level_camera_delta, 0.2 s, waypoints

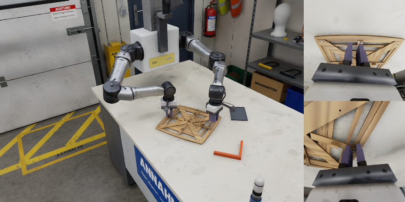R 53 863 1304, 0 100 0, -100 0 1, 14. L 298 827 1172, -2 100 0, -67 -2 -74, 14. Base. Camera 896, -3 51 86, 100 6 0

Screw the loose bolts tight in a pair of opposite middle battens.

R500500500500500500501 L479534483501476498500 B500500500
